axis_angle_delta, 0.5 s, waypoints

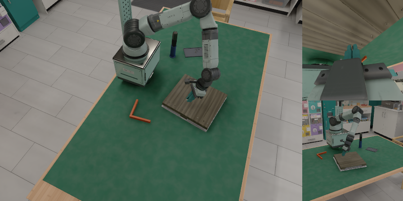R 390 -121 98, -30 -19 -94, 54 -84 0, 6. Camera 463 -848 1108, -23 51 -83, 91 41 0

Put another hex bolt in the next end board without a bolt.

position: -0.1 -3.8 -1.8; rotation: -0.40 0.49 0.78 7.8; gripper: 0.0
